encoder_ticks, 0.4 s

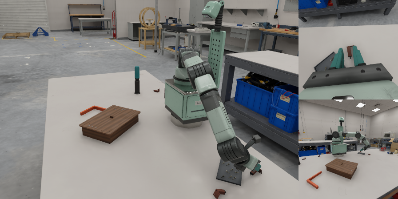R joints -66 83 22 54 22 73 49, -13 530 52, -76 -18 -63, -23 97 -1, 30. Camera 673 1123 659, -33 -87 -37, -94 35 1
1297,2998,2294,2659,2303,2882,2601,30

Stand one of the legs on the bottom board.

1290,3017,2294,2642,2302,2880,2595,30
